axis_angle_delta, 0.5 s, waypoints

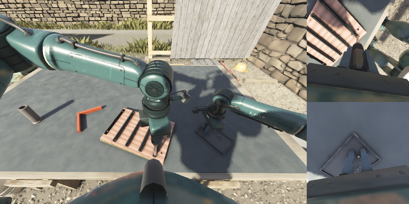R 439 -261 16, -1 0 -100, 100 9 -1, 16. L 311 -8 178, 0 -1 -100, -98 -20 0, 30. Base. Head 0 43. Camera 112 0 510, 73 0 -68, 0 -100 0

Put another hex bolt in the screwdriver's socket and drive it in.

right position: 0.5 -1.4 2.2; rotation: 0.00 -0.01 1.00 14.3
left position: 0.0 0.0 -0.2; rotation: 0.21 0.94 0.28 0.2; gripper: 0.0
base: 0.0 0.0 0.0
head: -0.1 0.0
